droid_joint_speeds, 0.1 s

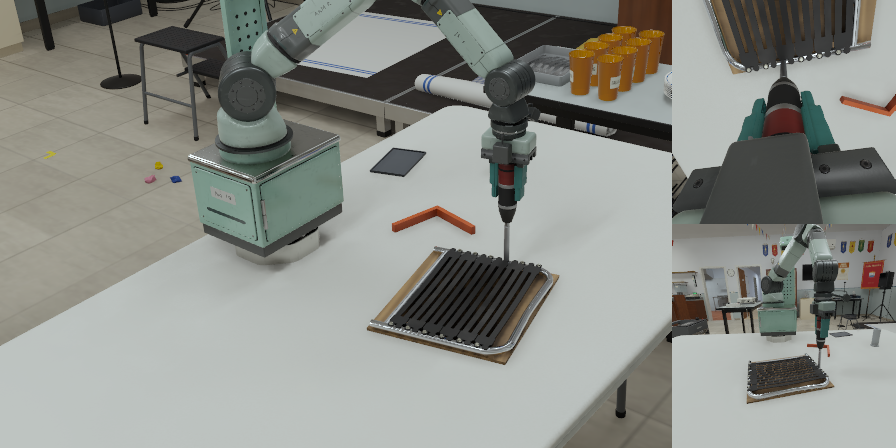R joints -46 48 -31 94 31 47 79, 474 195 179, 0 -1 -100, -97 -22 0, 37. Camera 1361 -1194 1006, -62 63 -47, 74 67 -8

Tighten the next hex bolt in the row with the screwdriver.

[0.00, 0.00, 0.00, 0.00, 0.00, 0.00, 0.00, 1.00]
